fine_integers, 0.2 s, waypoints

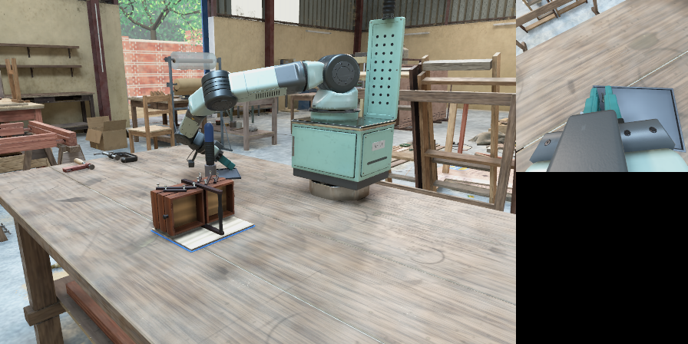R 74 -466 24, -71 29 -65, 37 93 0, 14. Camera 1030 668 389, -68 -69 -26, -71 70 -1
7388,-46574,2389,-4324,-22420,-2033,1359

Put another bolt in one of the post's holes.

7390,-46569,1988,-4328,-22439,-2027,1359
